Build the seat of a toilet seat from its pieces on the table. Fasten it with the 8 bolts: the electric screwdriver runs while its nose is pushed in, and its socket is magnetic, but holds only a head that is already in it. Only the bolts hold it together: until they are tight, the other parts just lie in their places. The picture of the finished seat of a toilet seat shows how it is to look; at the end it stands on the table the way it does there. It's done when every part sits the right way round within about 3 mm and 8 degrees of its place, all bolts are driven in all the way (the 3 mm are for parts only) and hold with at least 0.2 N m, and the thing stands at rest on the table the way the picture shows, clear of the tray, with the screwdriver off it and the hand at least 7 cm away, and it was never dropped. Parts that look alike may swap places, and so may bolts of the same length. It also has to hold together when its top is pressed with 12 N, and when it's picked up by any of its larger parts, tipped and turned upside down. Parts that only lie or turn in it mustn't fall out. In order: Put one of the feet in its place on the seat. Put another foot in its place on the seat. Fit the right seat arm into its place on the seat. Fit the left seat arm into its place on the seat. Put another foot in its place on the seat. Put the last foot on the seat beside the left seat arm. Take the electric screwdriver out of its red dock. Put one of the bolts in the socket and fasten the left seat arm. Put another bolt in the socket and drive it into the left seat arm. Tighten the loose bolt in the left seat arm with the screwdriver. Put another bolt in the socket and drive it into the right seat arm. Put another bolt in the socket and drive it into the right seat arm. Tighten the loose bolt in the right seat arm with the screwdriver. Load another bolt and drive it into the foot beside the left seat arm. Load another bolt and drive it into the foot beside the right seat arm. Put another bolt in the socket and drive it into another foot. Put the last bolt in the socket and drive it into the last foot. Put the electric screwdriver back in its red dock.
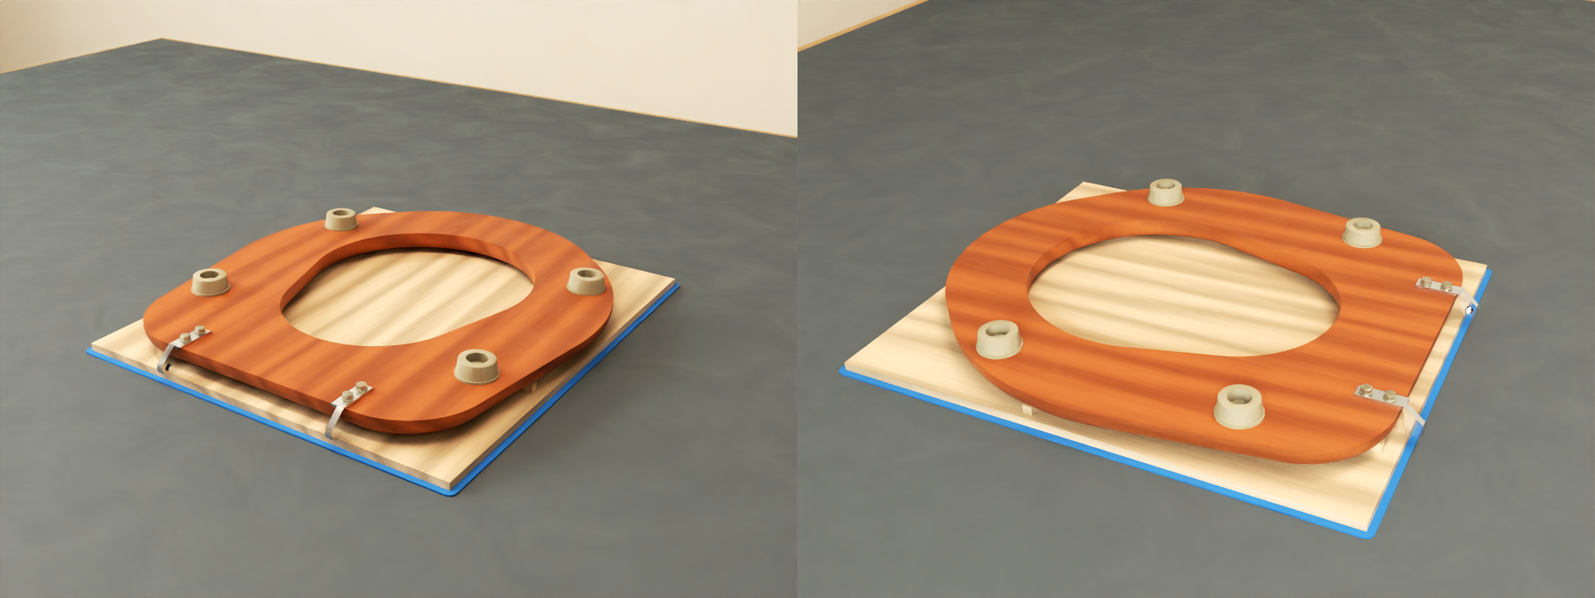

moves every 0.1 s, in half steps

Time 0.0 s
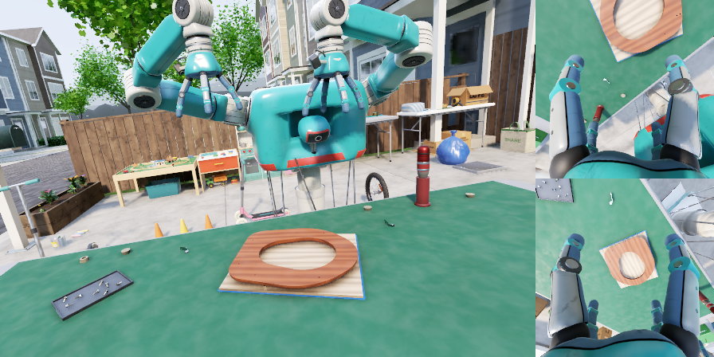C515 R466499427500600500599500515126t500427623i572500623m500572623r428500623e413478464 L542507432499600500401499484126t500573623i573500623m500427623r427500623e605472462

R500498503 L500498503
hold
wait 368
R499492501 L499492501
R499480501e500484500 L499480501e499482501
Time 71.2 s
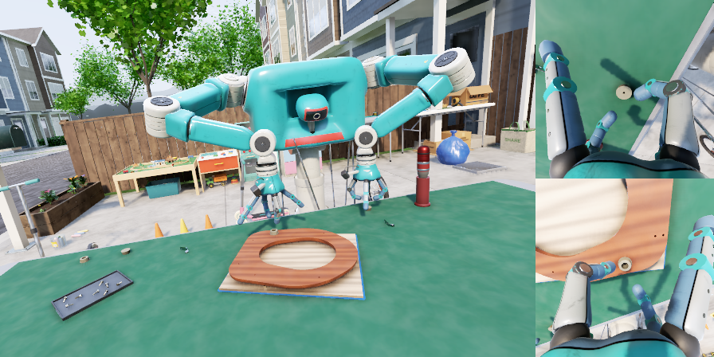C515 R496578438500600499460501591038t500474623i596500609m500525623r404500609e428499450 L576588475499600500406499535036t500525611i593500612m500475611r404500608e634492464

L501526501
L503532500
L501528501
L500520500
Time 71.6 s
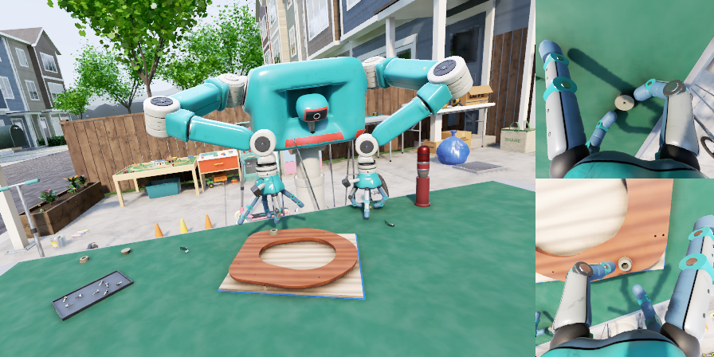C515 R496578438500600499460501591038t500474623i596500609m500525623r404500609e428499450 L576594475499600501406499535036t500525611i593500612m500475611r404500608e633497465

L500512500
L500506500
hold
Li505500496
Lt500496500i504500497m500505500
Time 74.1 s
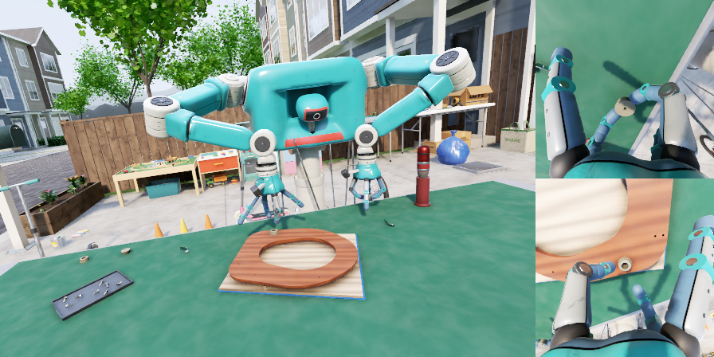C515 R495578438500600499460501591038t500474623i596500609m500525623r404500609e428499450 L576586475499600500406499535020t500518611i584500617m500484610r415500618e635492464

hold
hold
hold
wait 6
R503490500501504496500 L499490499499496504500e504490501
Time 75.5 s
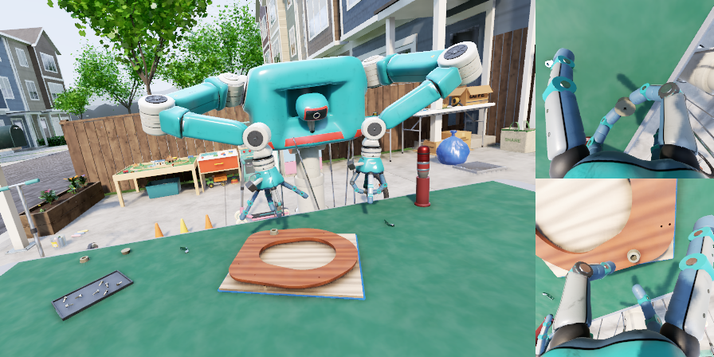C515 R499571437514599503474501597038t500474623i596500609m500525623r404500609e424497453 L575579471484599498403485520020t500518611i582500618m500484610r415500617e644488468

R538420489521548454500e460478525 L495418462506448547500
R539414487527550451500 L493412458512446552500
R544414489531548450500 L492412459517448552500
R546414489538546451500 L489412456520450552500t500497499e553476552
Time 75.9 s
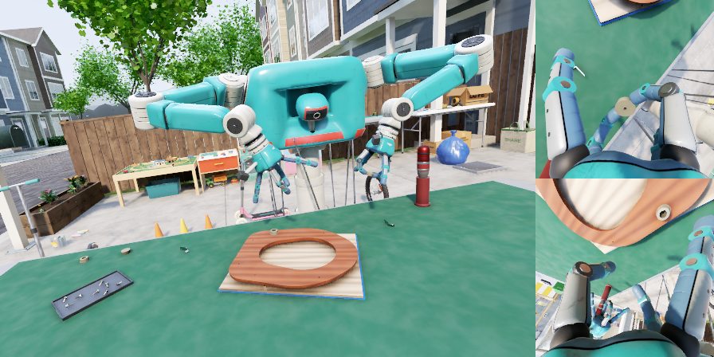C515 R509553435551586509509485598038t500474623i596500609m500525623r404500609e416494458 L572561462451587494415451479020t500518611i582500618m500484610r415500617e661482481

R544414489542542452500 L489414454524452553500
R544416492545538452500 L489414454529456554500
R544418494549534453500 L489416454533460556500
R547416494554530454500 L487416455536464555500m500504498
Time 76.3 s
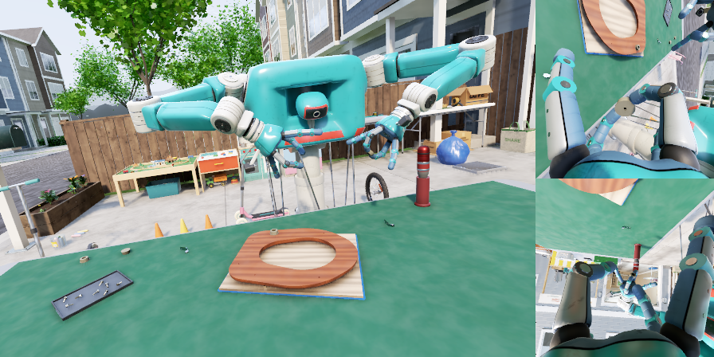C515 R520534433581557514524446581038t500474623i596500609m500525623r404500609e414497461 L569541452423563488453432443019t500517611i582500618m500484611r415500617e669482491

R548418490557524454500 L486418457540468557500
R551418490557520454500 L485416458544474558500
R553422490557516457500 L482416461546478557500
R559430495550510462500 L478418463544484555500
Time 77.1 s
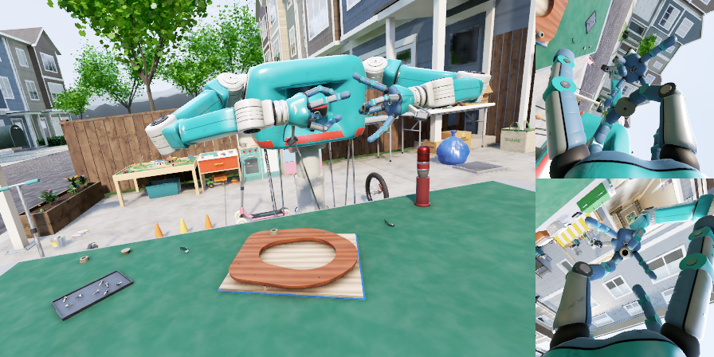C515 R544506430599501516496404526038t500474623i596500609m500525623r404500609e427512456 L560508434401503484515471405019t500517611i582500618m500484611r415500617e665505492

R520494505 L486478492506500508500
R510496504 L491488497
hold
R500498503
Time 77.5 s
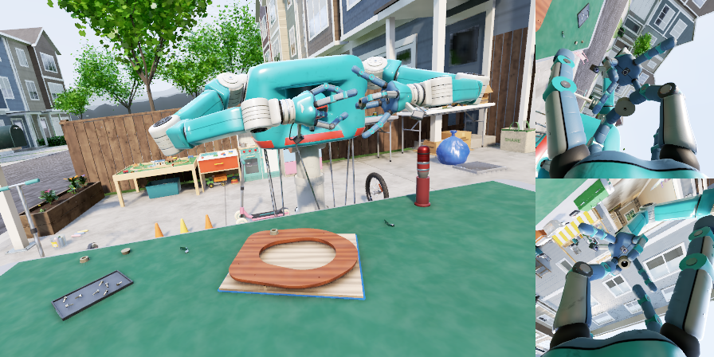C515 R547505430599499516495403525038t500474623i596500609m500525623r404500609e430513455 L558505433401500484516474405019t500517611i582500618m500484611r415500617e664506490

hold
hold
L499496501
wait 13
R501496501
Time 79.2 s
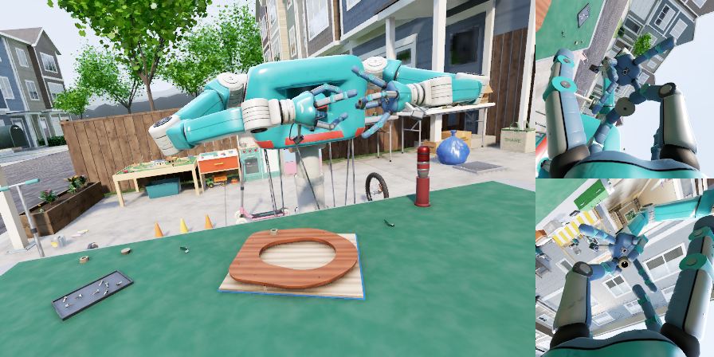C515 R547505431599499516495403525038t500474623i596500609m500525623r404500609e430513455 L558506433401500484516474405019t500517611i582500618m500484611r415500617e664506490

R507496504
R516496507
R526496508499502501500
R533496506
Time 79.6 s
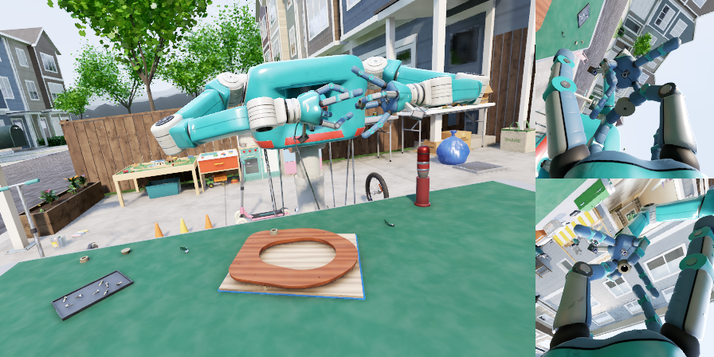C515 R551505431599500515496403526038t500474623i596500609m500525623r404500609e432512453 L558505433401500484516474405019t500517611i582500618m500484611r415500617e664506490

R534494507
R531494505
R526498505
R520498505
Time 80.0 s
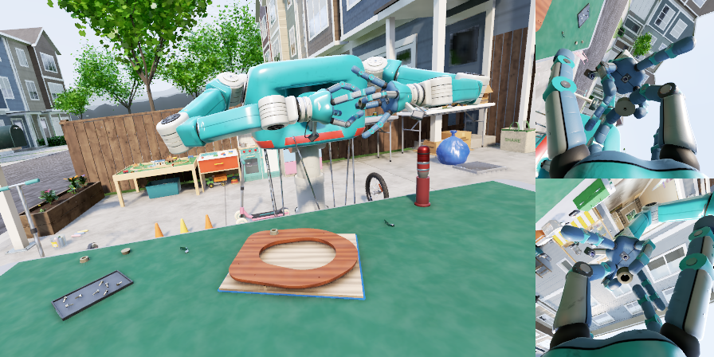C515 R558505432599500515496403526038t500474623i596500609m500525623r404500609e437512450 L558506433401500484516474405019t500517611i582500618m500484611r415500617e664506490

R514496505
R507496504
hold
hold
Rt500505500m500495500
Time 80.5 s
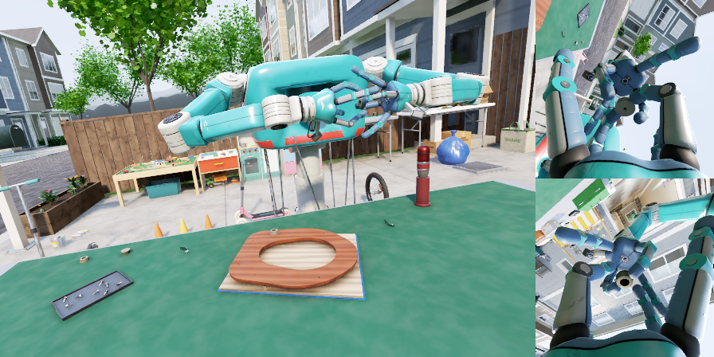C515 R559505432599500515496403526038t500474623i596500609m500525623r404500609e438511450 L558506433401500484516474405019t500517611i582500618m500484611r415500617e664506490

hold
Rt500505500m500495500
Rt500505500m500495500 Lm500504499
Rt500505500m500495500
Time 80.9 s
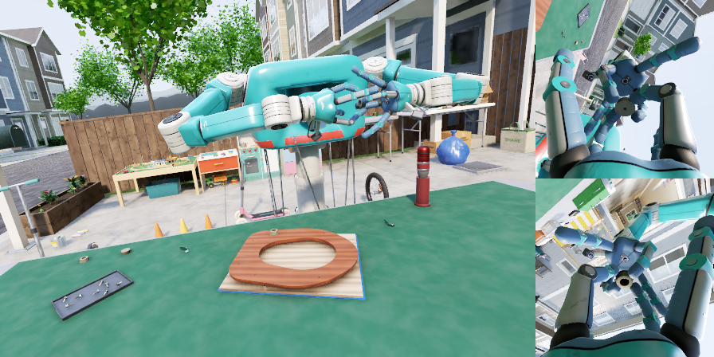C515 R559505432599500515496403526025t500481623i596500609m500519623r404500609e438511450 L558506433401500484516474405019t500517611i582500618m500484611r415500617e664506490

Rt500505500m500495500
Rt500503500m500495500 Lm500504498
Rt500502499m500496498
Rt500505497i497500503m500492496r503500503
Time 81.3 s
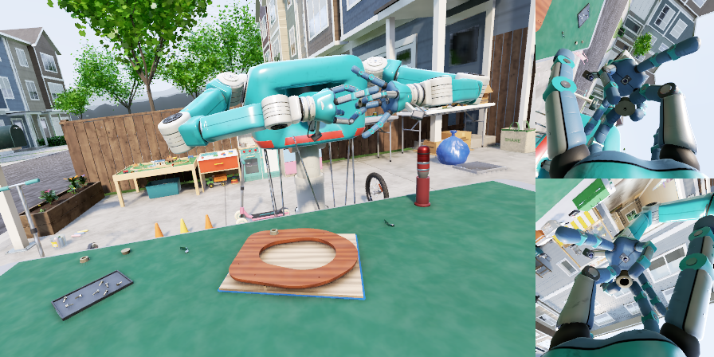C515 R559505432599500515496403526021t500482624i596500609m500517624r404500609e438511450 L558505433401500484516474405019t500517611i582500618m500485611r415500617e664506490

Ri495500504m500493496r505500504
Rt500506498i495500504m500492497r505500504
Ri495500504r505500504
Ri495500504r505500504
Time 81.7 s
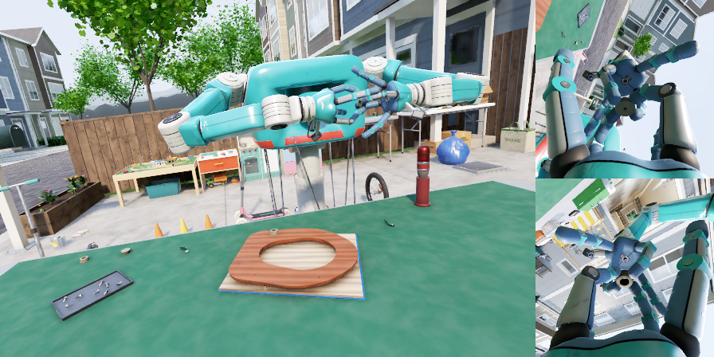C515 R559505432599500515496403526020t500483623i591500613m500517623r409500613e438511450 L558506433401500484516474405019t500517611i582500618m500485611r415500617e664506490

Ri495500504r506500504
hold
Ri499500500
Ri501500499r503500502
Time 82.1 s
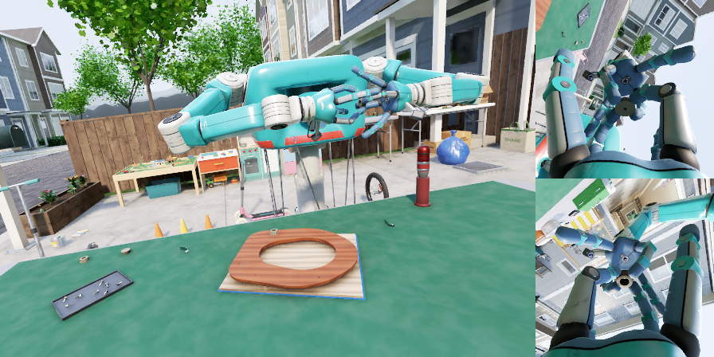C515 R559505432599500515496403526020t500483623i586500616m500517623r415500617e438511450 L558505433401500484516474405019t500517611i582500618m500485611r415500617e664506490

Ri501500499
Ri498500501
hold
Ri497500502
Ri497500502
Ri498500501 Lt500499499m500502499r498500499
Lt500499500m500501500r499500500
Lt500501500m500499500
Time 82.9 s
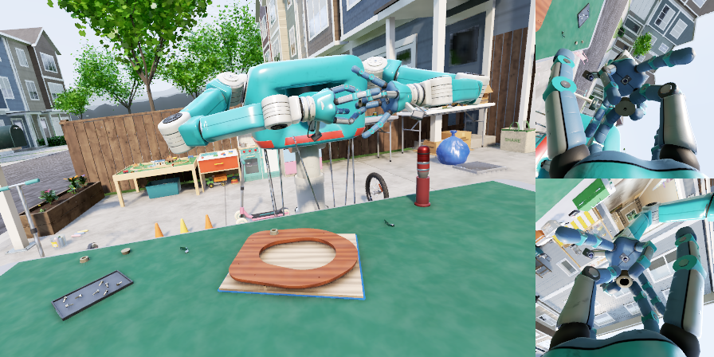C515 R559505432599500515496403526020t500483623i583500618m500517623r417500618e438511450 L558506433401500484516474405019t500517611i582500618m500485611r415500617e664506490

L501496501t500503500m500497500
R497496500 L506496503t500501500m500499500
R489496500499500501500 L517496505t500502500m500498500
R479500499496500504500 L531496507t500507501i505500497m500492500r495500497
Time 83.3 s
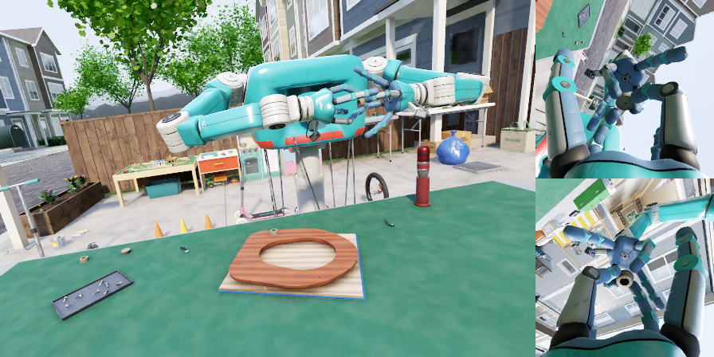C515 R558505432599501515497404526020t500484623i583500618m500516623r417500618e437511450 L560505433401500484516474405024t500520611i582500618m500482611r416500618e665506491

R469508498488500510500 L547498508497500497500t500507500i509500494r492500494
R459520497475498518500 L558504511494500492500t500504500i510500493m500494500r494500496
R455534496463494525500 L561518514488502481500i509500493m500498500r494500495
R456550497454490534500 L554534515478504468500t500497500i506500495m500501500r495500495
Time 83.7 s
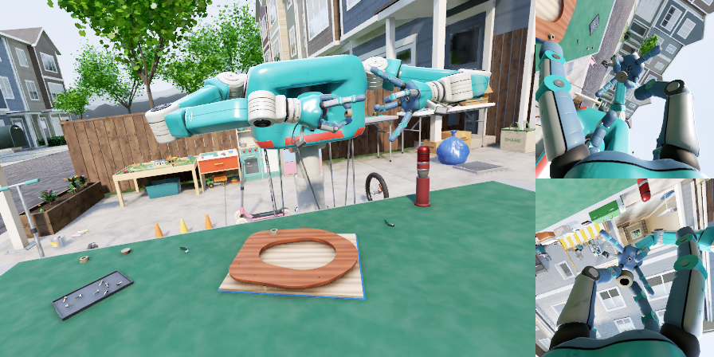C515 R549513431597520515511412547019t500484623i583500618m500516623r417500618e430504451 L573509435402510484512466407036t500525611i593500611m500475611r409500613e671503498

R459562494448486541500 L542552517470508456500i504500497m500502500r497500497
R463570496445482541500 L529570516466512446500i503500498m500501499r495500495
R469578498446476543500e505458489 L517580516461518442500t500497499i499500501m500504498r496500497
R472582501448472544500 L509584517463522440500t500497498i496500503m500504498r498500499
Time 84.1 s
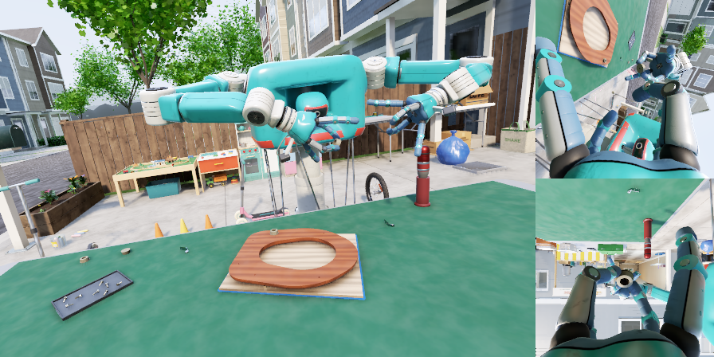C515 R541531430582556514524445580019t500484623i583500618m500516623r417500618e429492449 L579527439411544487483442420030t500522611i595500610m500478610r408500612e674493499

R476582499450470544500 L505586518466526440500i495500504r501500500
R479580499456466544500 L502584518468530440500i495500504r502500502
R482584499459462547500 L501586517471534440500t500499500i495500504m500502500r502500501
R483586501462458546500 L498586514476538441500i495500504
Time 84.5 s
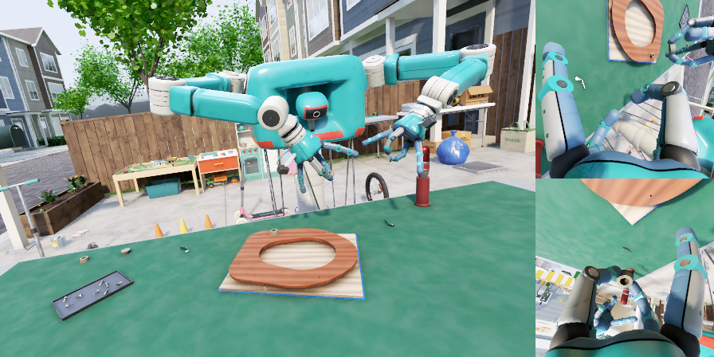C515 R535551430555583510511481598019t500484623i583500618m500516623r417500618e437487444 L580548443436576491440443443026t500520610i589500614m500481609r411500614e669486491

R484586502466454545500 L496588516478542441500t500499500i496500503m500502500r501500500
R486584503470454546500 L495588514483544443500t500498500r504500502e434496430
R487582502476454546500 L493588510488546442500m500502500r505500503
R492576500482456543500 L492586506493544446500
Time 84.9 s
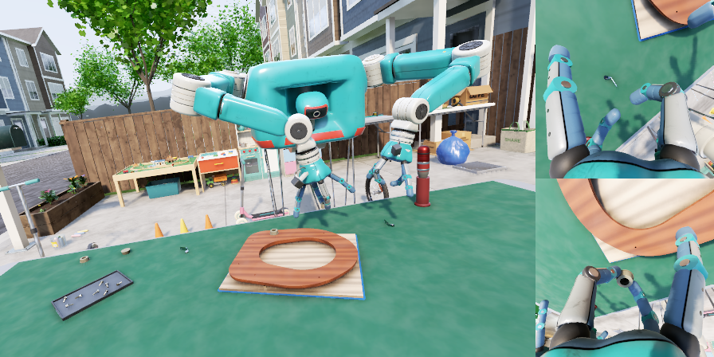C515 R531571430520598504478500598019t500484623i583500618m500516623r417500618e453488439 L579569445472596497407472476022t500518610i587500616m500483609r415500616e655486476

R493572502486462536500 L492584509496540452500t500498500m500502500
R493562502490472529500 L495572509497534462500r502500501
R494546503494482519500 L496554507499524475500t500498500m500502499
R499528504497490509500 L497538506501514484500i499500500r501500501
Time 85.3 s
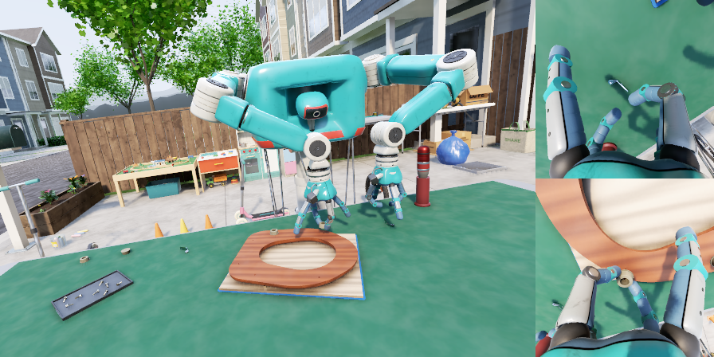C515 R530584430501600500460500592019t500484623i583500618m500516623r417500618e466493438 L579584446497600500400497498018t500516610i586500616m500484609r417500617e640492467

R500514503 L499520504t500499500m500502500
R499506501 L499506501t500499500i499500501
R500500503 Lt500499500i498500501
Lt500498500m500502500
Li499500500
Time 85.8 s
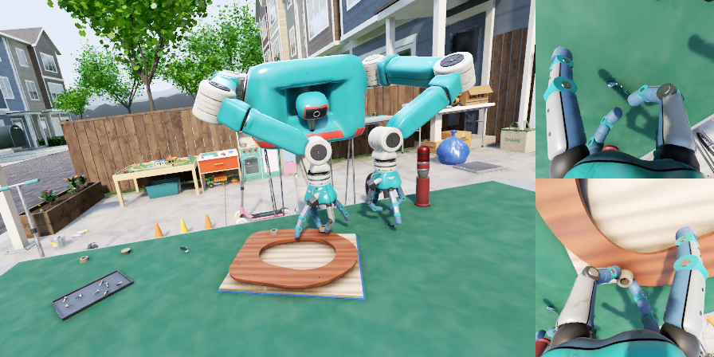C515 R530586430501600500459500591019t500484623i583500618m500516623r417500618e467495438 L579586446498600500400498499016t500515610i584500618m500486609r417500618e637494466

Li499500500
Lt500498500m500502500
Rm500493497
R500496503499500501500
Lt500499500m500502500
R499496501500500500500 Lt500499500
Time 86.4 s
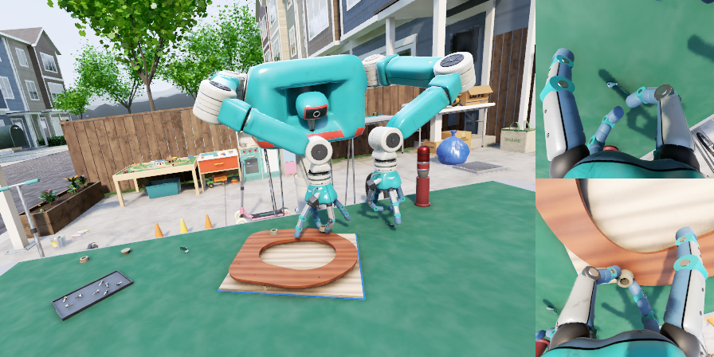C515 R530586430500600500459500591019t500484623i583500618m500516623r417500618e467495438 L579586446498600500400498499010t500512610i582500618m500489609r417500618e637494466

Lt500498500
Lt500501502i514500490m500498502r488500491
R501496501
R501498501 Lt500502501r489500492
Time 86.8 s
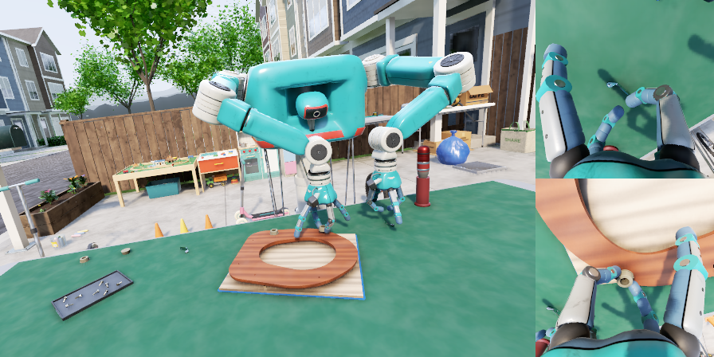C515 R530586430500600500459500591019t500484623i583500618m500516623r417500618e467495438 L579586446498600500400498499010t500512611i592500612m500488610r409500613e637494466

R500502503
R499506501501500499500
R499506501
R499506501
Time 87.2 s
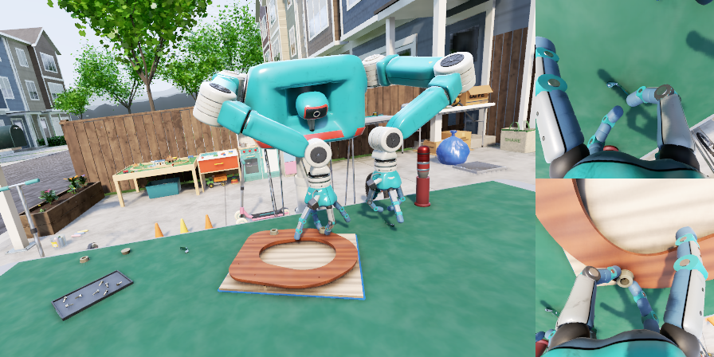C515 R530587430501600501459500591019t500484623i583500618m500516623r417500618e467496439 L579586446498600500400498499012t500513611i596500608m500488611r404500609e637494466

R499504501
hold
Rm500494498
Rt500502499m500497499
Rt500499500m500501500
Rt500498500m500502500
Rt500496500m500504500
Rt500495500m500505500
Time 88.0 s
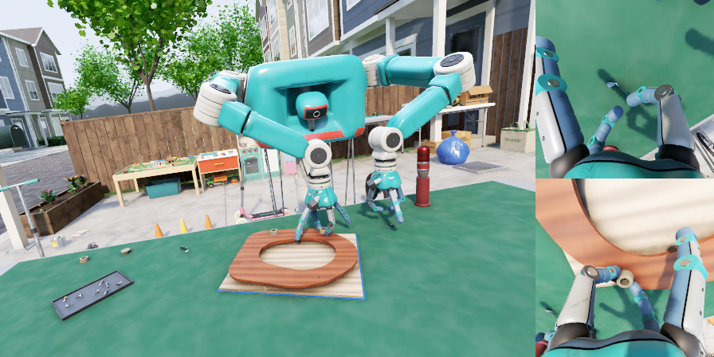C515 R530588430501600501459500591021t500483623i583500618m500517623r417500618e467496439 L579586446498600500400498499012t500513611i596500608m500488611r404500609e637494466

hold
Rt500495501m500505501
Rt500495501i504500498m500505501r496500498
Rt500492501i508500495m500508501r492500494
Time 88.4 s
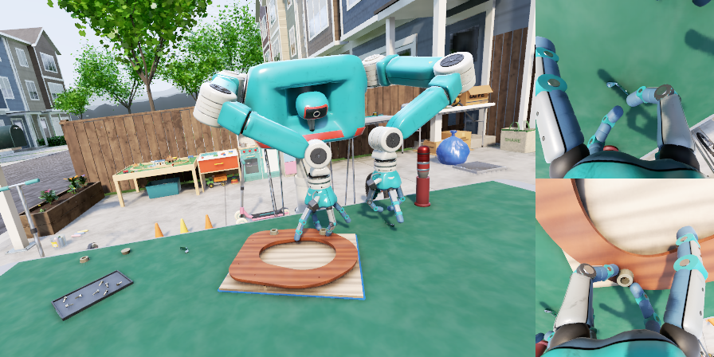C515 R530588430501600500459500591027t500479622i584500618m500520622r416500618e467496439 L579586446498600500400498499012t500513611i596500608m500488611r404500609e637494466

Rt500492501i510500493m500509501r491500493
Rt500492501i508500493m500509501r493500494
Ri506500495r492500494
R497492500i505500496
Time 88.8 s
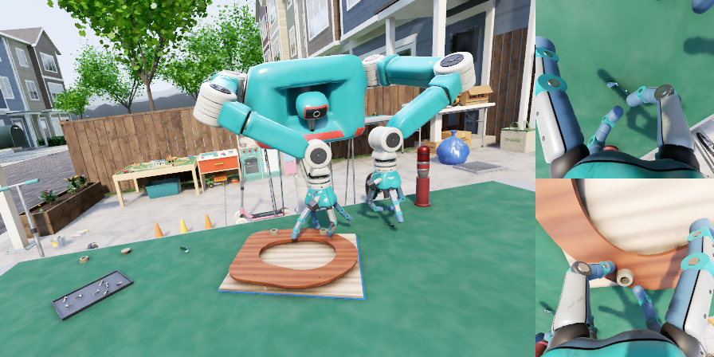C515 R530588430501600501459500591041t500472623i594500610m500527622r409500613e467496439 L579586446498600500400498499012t500513611i596500608m500488611r404500609e637494466

R497480500t500503499i501500499m500496499r495500496
R500464503t500507498i496500504m500492498r499500499e494472495
R502452504m500491498r502500502
R500458503i495500504m500495499r504500503
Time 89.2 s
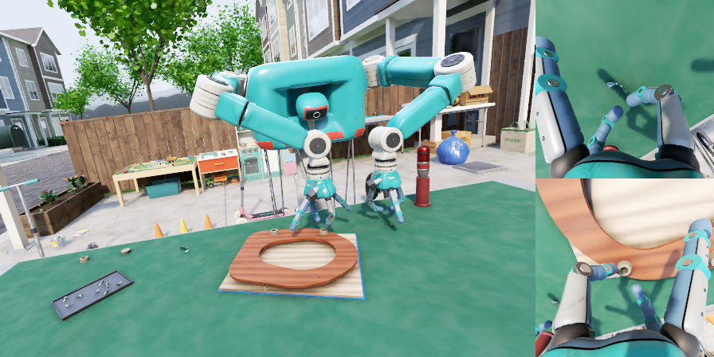C515 R529582430501600501459500591032t500477621i593500611m500522621r407500611e466491438 L579586446498600500400498499012t500513611i596500608m500488611r404500609e638494466

R500468500t500497502i502500498m500503502r498500498
R500482500m500505502r496500496
Ri504500497
R500496503
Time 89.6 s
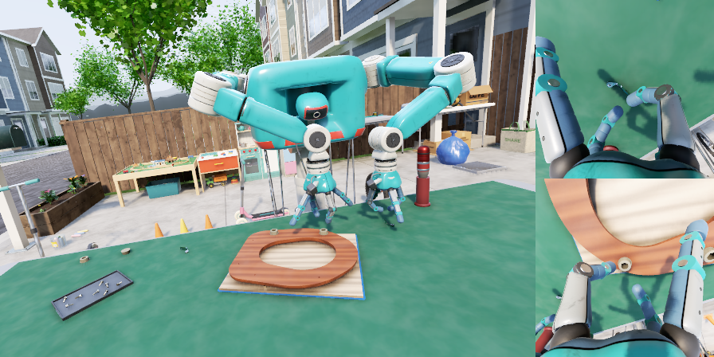C515 R529578430501600501459500591037t500475623i592500613m500525623r405500610e465489437 L579586446498600500400498499012t500513611i596500608m500488611r404500609e637494466

Ri503500497
Ri503500497
Ri503500497
hold
Ri505500495
hold
Ri503500497
Ri503500497
hold
hold
Ri505500495
hold
Ri503500497
Ri503500497
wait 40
L501498501
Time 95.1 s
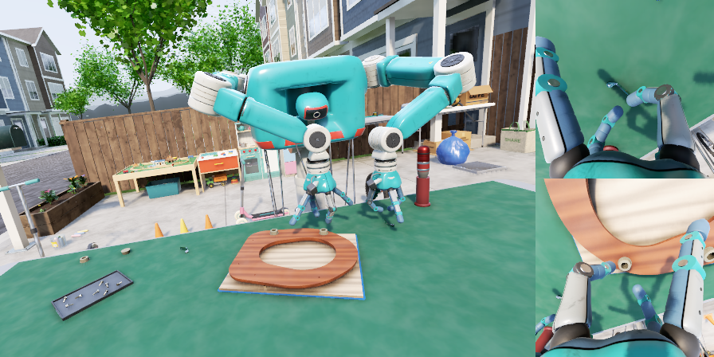C515 R529578430501600501459500591038t500474623i592500612m500525623r404500608e465489437 L579586446498600500400498499012t500513611i596500608m500488611r404500609e637494466

L501504501
L501512501
L500524503
L500532503
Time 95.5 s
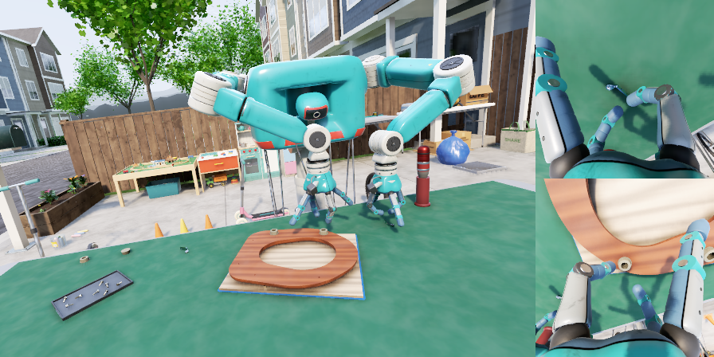C515 R529578430501600501459500591038t500474623i592500612m500525623r404500608e465489437 L579589446498600500400498499012t500513611i596500608m500488611r404500609e637497466

L500530503500502500500
L500524503
L500514500e490506499
L500506503
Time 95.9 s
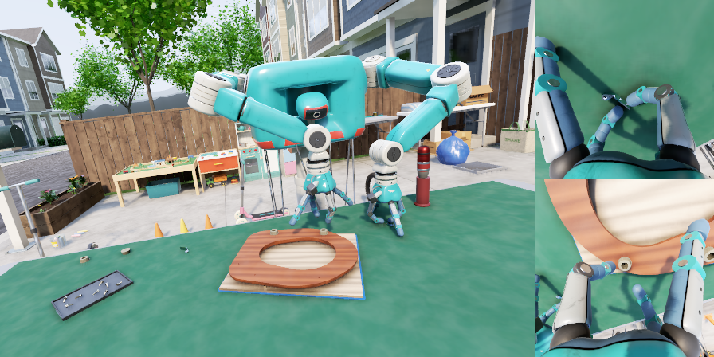C515 R529578430501600501459500591038t500474623i592500612m500525623r404500608e465489437 L579596446498600500400498500012t500513611i596500608m500488611r404500609e635500467

hold
hold
Lt500499500m500501500
Lt500495500m500505500
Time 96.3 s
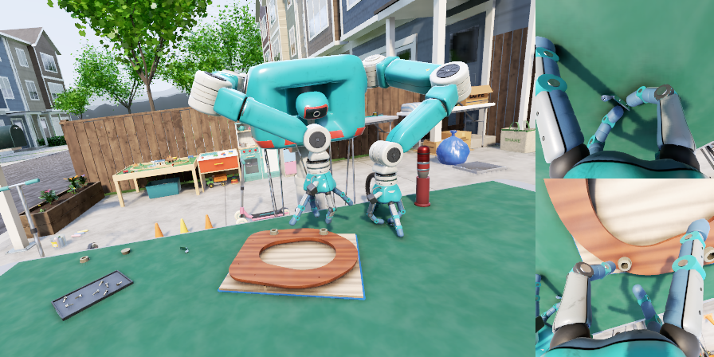C515 R529578430501600501459500591038t500474623i592500612m500525623r404500608e466489437 L579596447498600500400498500011t500512611i596500608m500488611r404500609e635500467

hold
Lt500495500m500505500
Lt500495500m500505500
Lt500495500m500505500
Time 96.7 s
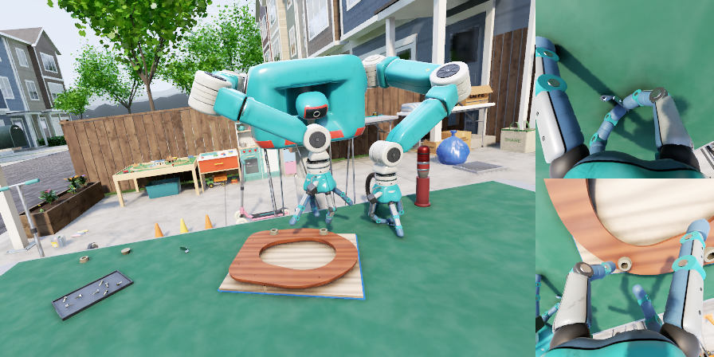C515 R529578430501600501459500591038t500474623i592500612m500525623r404500608e466489437 L579596447498600500400498500000t500506611i596500608m500493611r404500609e635500467

Lt500500499m500501499
Lt500498497i498500502m500504496r501500501
Lt500496496i496500503m500507494r504500503
Lt500495496i495500504m500507494r506500505
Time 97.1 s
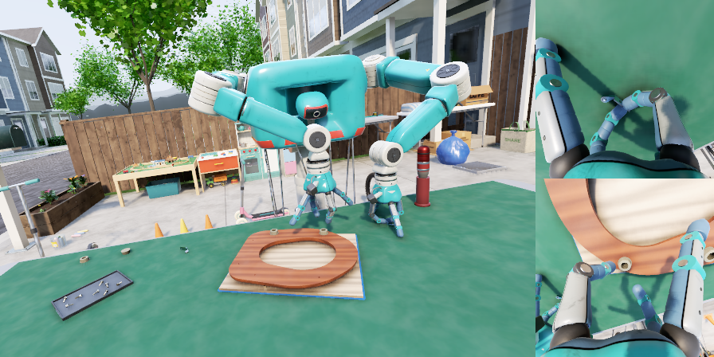C515 R529578430501600501459500591038t500474623i592500612m500525623r404500608e466489437 L579596447498600500400498500000t500505610i594500610m500495610r406500611e635500467

Li495500504
Li495500504r505500504
L500494500i495500504r505500504
L500488500i495500504m500507496r505500504
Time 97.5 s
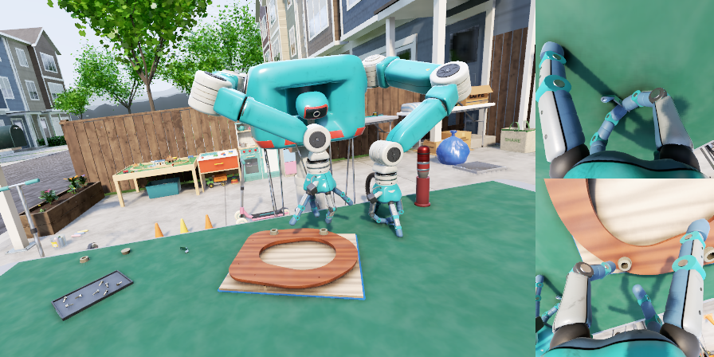C515 R529578430501600501459500591038t500474623i592500612m500525623r404500608e466489437 L579596446498600500400498500000t500505610i591500613m500495610r409500613e635500467

L501482501i494500504r505500504
L500474500i494500504r505500503
L499462501i494500504m500507495
L499460501t500495497i494500503
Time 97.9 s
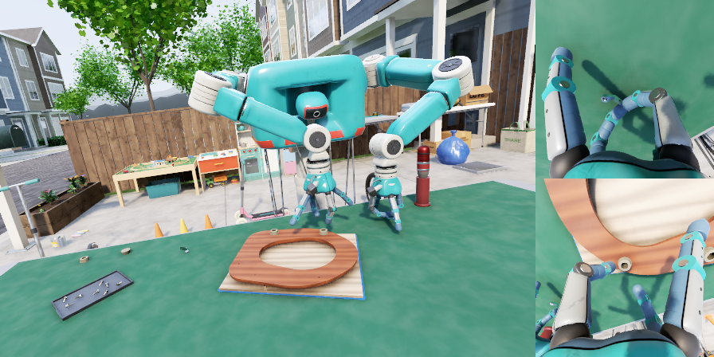C515 R529578430501600501459500591038t500474623i592500612m500525623r404500608e466489437 L579590446498600500400498500000t500505610i583500618m500495610r416500618e636497466

L499464501i494500503r504500502
L500474500i495500503r505500503
Li495500502r506500503
L500496503i496500502
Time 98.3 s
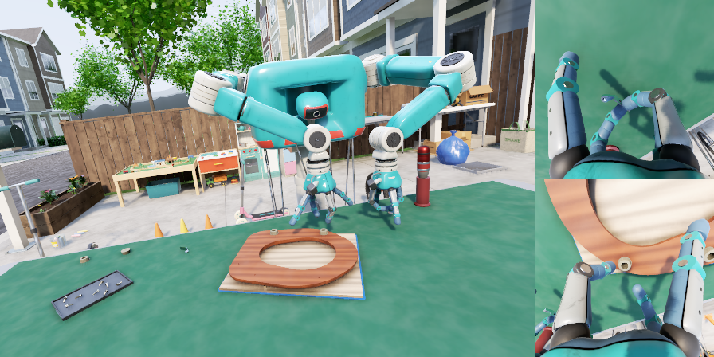C515 R529578430501600501459500591038t500474623i592500612m500525623r404500608e466489437 L579586446498600500400498500000t500505610i577500621m500495610r421500620e637494466

hold
Lr503500501
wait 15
R500494500501502499500t500501500
R501488496503508494500 L497490497496496502500
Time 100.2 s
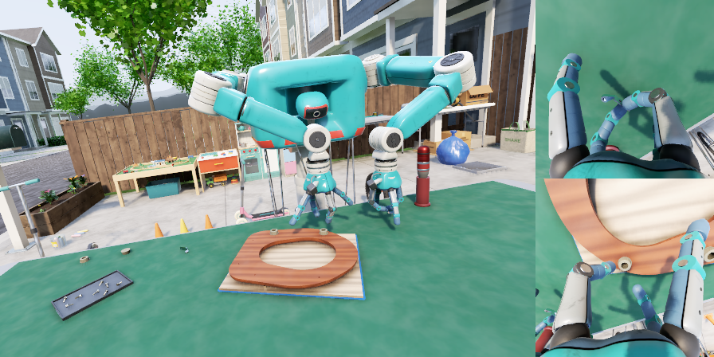C515 R530578430501600501460500592038t500474623i592500612m500525623r404500608e465489438 L579586446498600500400498500000t500505610i575500622m500495610r425500622e637494466

R504478490507516490500t500502500m500498500 L493480493490492505500
R512460481516530483500t500504499m500495499r501500501 L484466485485488510500
R519442471523544475500t500507497i501500499m500490496r502500502 L477454478478482518500
R523430461533556471500t500509496i498500502m500487495r505500504 L468442470472476521500
